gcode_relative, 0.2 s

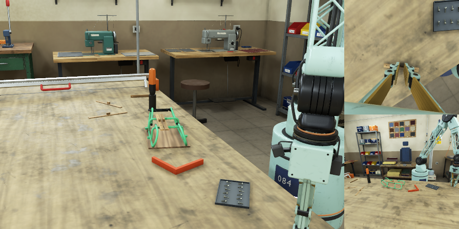R 504 236 33, -1 -1 -100, -92 -39 1, 16. Base. Camera 1216 564 547, -64 -71 -30, -74 67 1

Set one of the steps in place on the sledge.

G91 G1 X1.2 Y-8.5 Z18.1 A0.0 B0.0 C0.5 S8.9
